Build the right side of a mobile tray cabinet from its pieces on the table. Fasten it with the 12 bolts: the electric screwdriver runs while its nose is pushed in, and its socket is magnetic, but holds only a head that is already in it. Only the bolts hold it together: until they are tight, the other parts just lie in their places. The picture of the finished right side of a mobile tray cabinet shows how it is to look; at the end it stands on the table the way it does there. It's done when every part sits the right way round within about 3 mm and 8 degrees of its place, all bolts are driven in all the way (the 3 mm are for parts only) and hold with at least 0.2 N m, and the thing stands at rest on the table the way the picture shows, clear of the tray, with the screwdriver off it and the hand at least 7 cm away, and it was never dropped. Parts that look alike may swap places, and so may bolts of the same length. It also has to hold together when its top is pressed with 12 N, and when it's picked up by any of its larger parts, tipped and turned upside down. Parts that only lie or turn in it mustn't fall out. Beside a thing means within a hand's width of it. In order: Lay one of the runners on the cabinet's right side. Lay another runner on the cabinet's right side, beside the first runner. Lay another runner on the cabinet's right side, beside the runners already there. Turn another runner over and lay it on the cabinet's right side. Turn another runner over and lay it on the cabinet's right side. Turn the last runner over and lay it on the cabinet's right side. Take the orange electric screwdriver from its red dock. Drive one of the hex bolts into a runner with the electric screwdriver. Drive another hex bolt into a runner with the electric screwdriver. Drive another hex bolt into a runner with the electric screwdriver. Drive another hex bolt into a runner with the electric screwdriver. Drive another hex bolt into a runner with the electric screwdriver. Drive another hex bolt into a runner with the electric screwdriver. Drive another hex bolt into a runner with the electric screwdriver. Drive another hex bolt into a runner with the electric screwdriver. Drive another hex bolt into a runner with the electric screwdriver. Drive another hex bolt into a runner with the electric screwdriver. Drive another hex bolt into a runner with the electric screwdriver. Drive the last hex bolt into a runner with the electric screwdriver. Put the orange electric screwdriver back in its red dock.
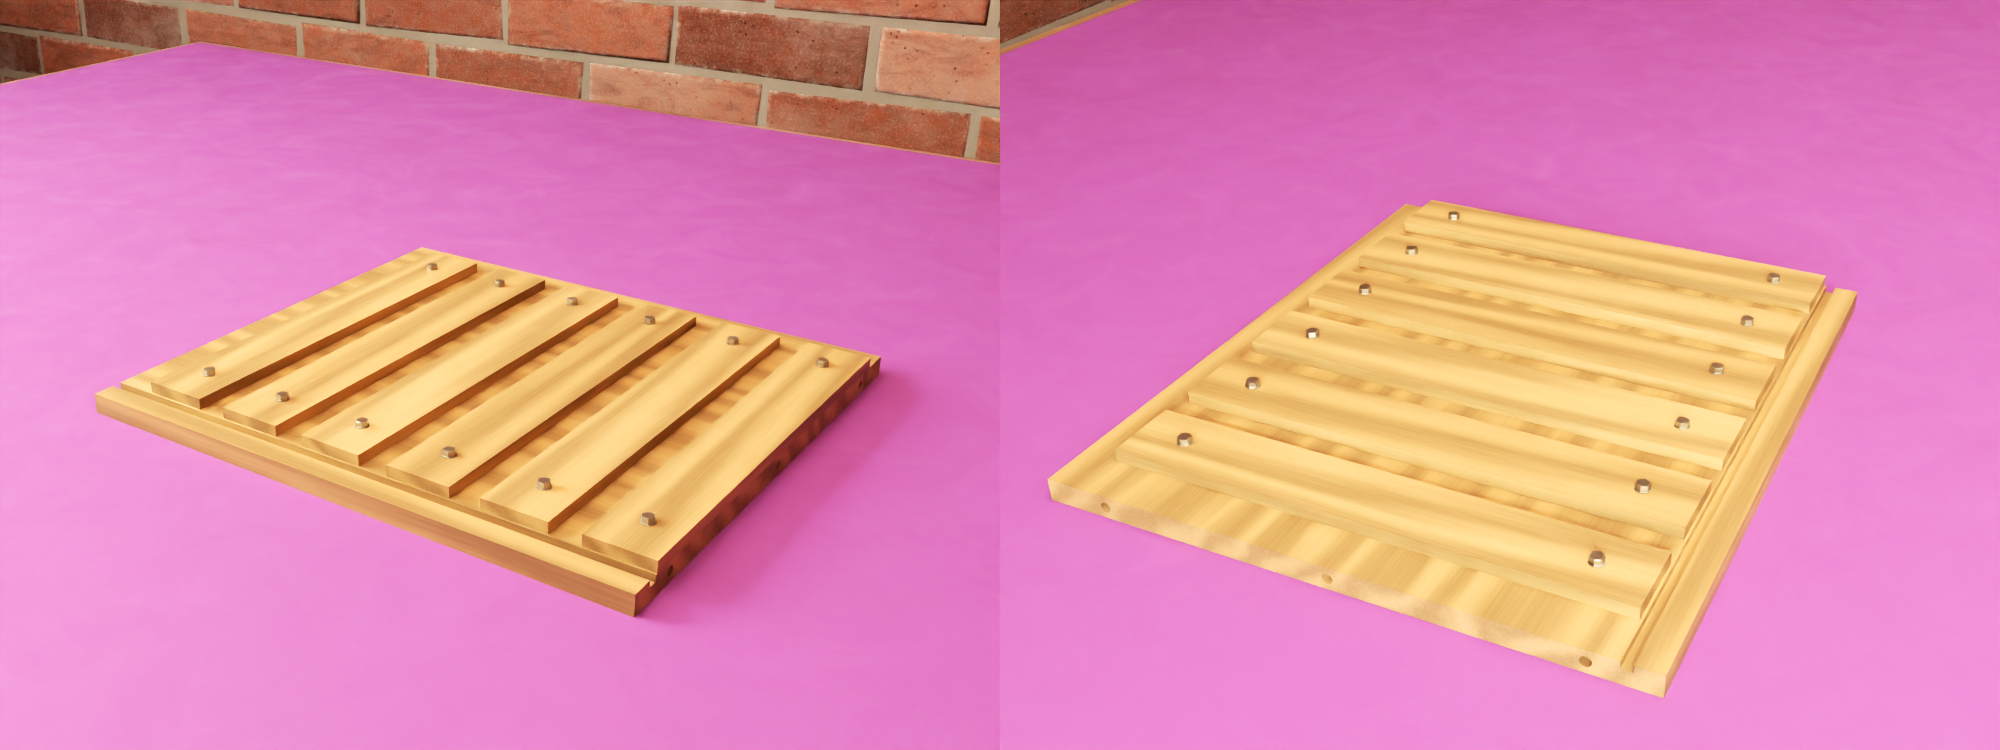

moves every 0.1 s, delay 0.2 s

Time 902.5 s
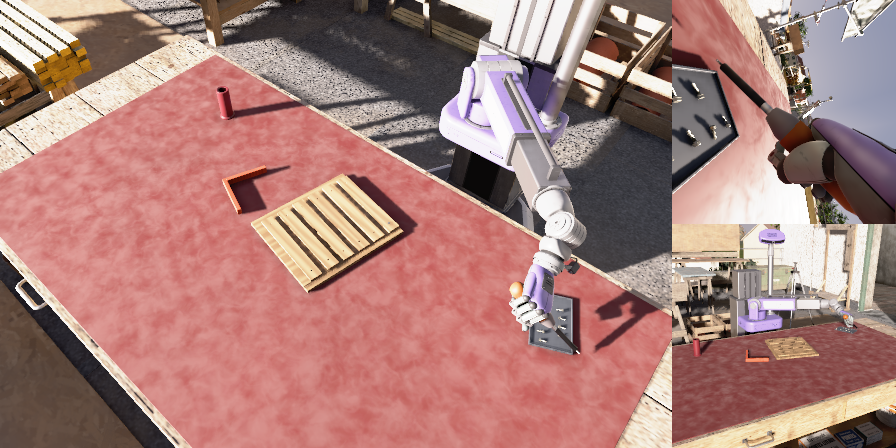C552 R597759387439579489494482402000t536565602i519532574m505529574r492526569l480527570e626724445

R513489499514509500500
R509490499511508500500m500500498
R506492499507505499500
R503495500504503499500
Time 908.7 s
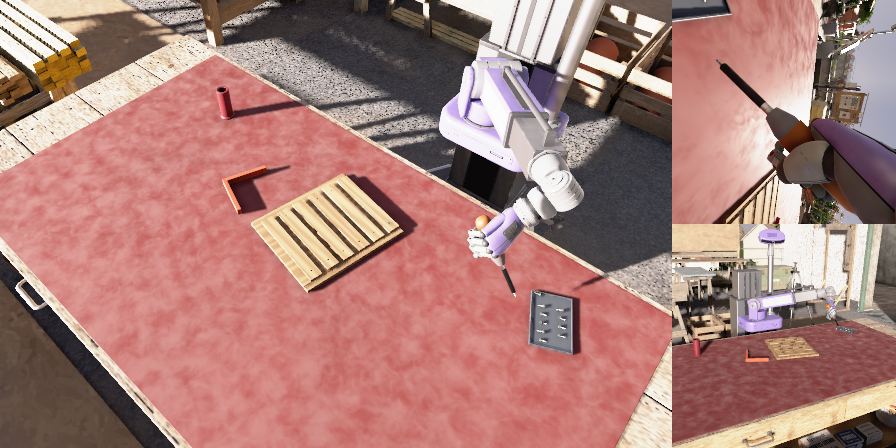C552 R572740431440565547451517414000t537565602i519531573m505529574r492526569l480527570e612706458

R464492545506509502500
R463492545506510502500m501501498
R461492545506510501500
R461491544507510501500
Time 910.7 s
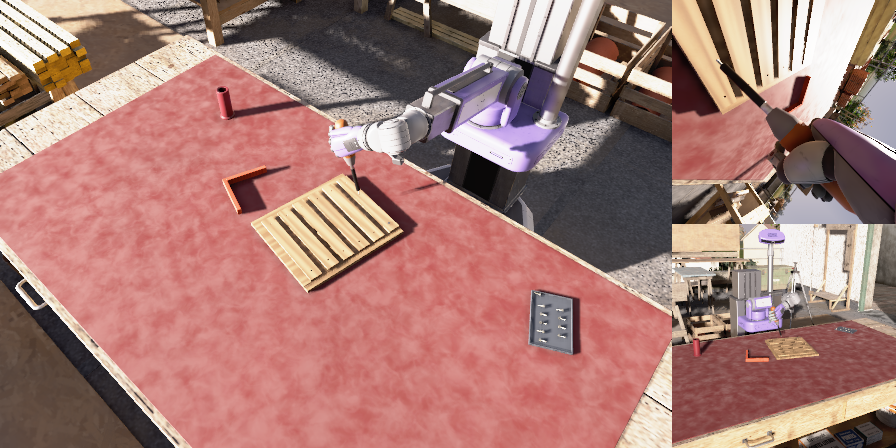C552 R500734514488534593412540474000t536565602i519531573m506529574r492526569l480527570e544709494

R499500501499500500500t497505498
hold
hold
hold
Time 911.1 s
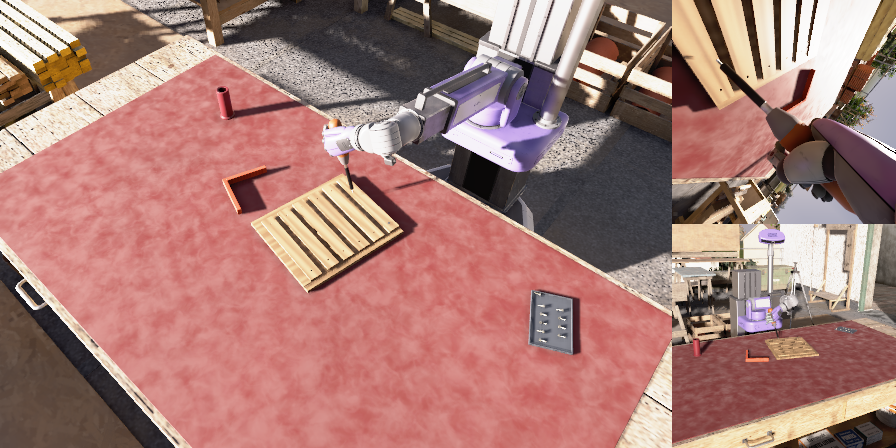C552 R499736515489533594412541475000t536565602i519531573m506529574r492526569l480527570e543710495

Rl502500482
hold
Rt498505496
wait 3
Rl503500481
hold
hold
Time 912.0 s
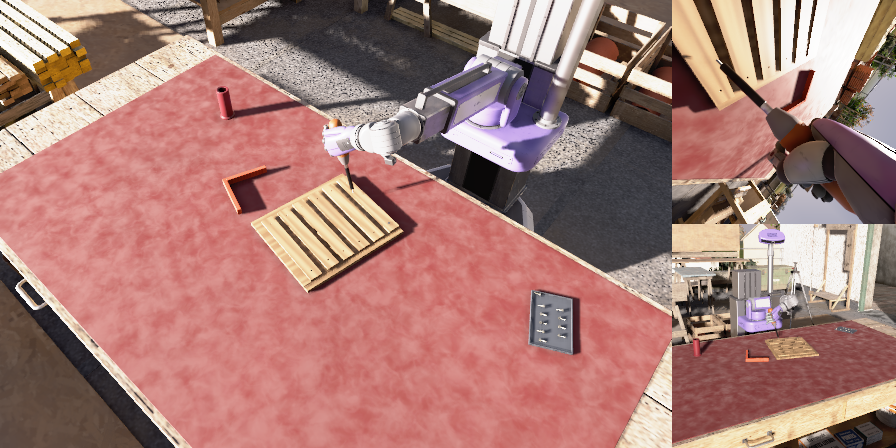C552 R499736515488533594412540474000t536566601i519531573m506529574r492526569l480527570e543710495

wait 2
Rt498504498r499503483
R500499502m499500498
R499499504
R498499507
R496499512m500500498
R495500517r500503483
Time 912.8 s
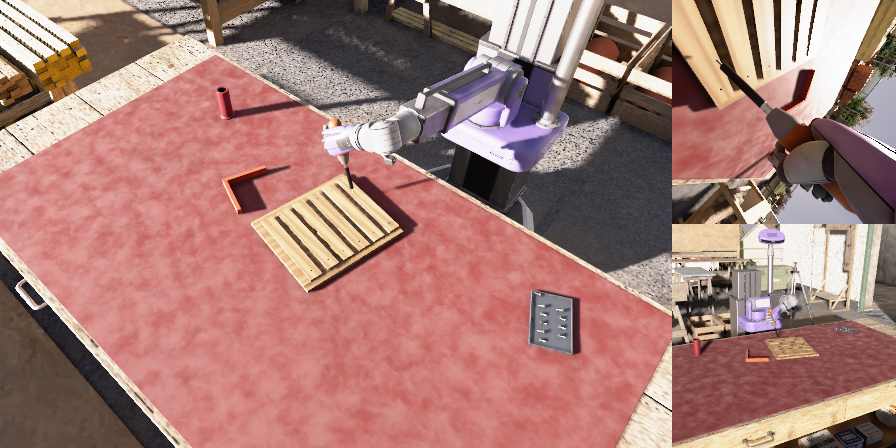C552 R499736516488533594412540475000t536565601i519531573m505529574r491526569l480527570e543710495

R494501519t498505498
R494501518m501500498
R495500514
R497500510
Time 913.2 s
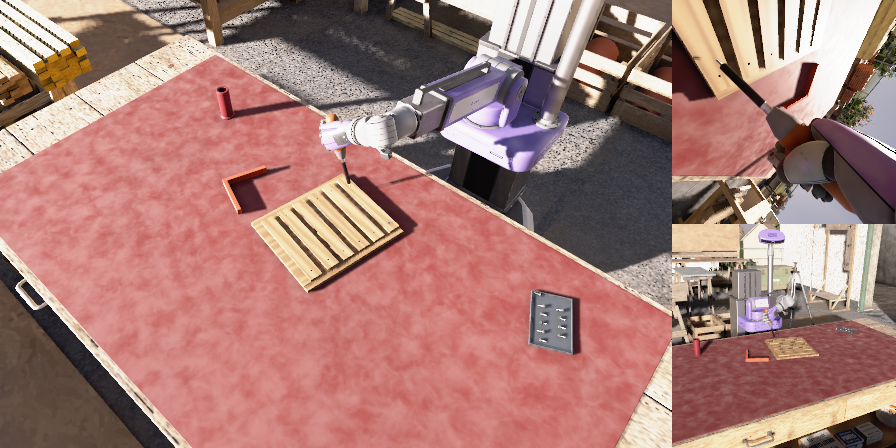C552 R496736522488533594412540475000t536565602i519531573m505529574r492526569l480527570e542711500

R499500506
R499502504
R498502503
R498502502
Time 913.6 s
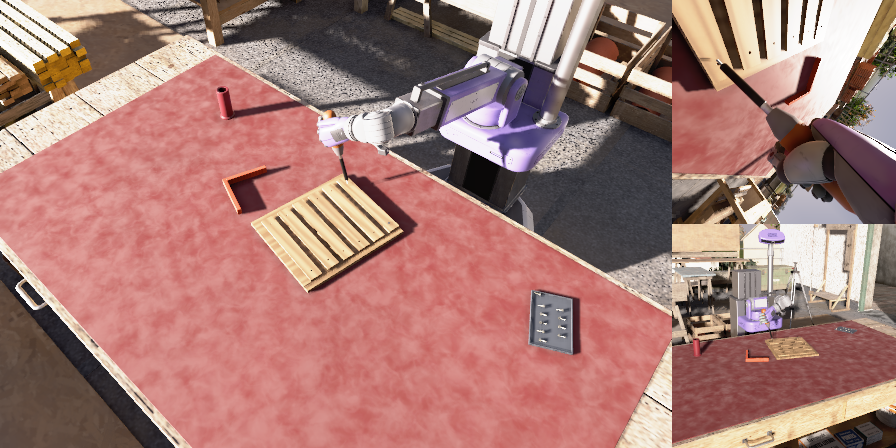C552 R495737525488533594412540474000t536565602i519531573m506529574r492526569l480527570e541711504

R499501502
Ri502498487
hold
R500500501t498506496
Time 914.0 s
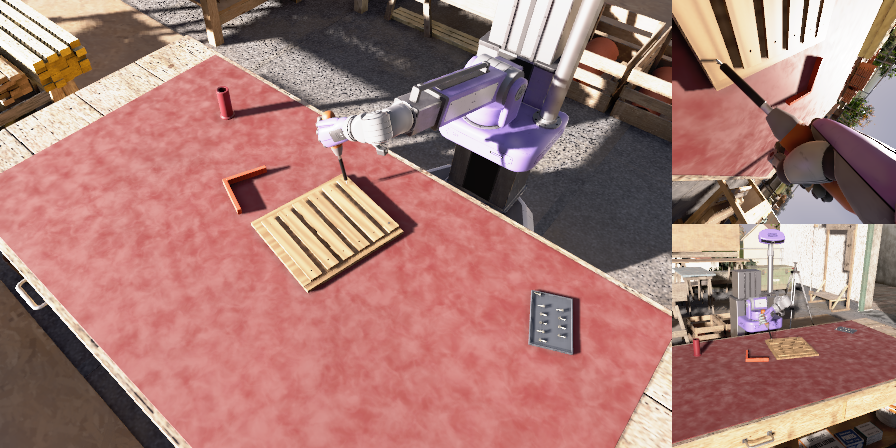C552 R494738526488534593412541474000t536565602i519531573m506529574r492526569l480527570e540712505

Ri501499487
hold
hold
Rm500500499
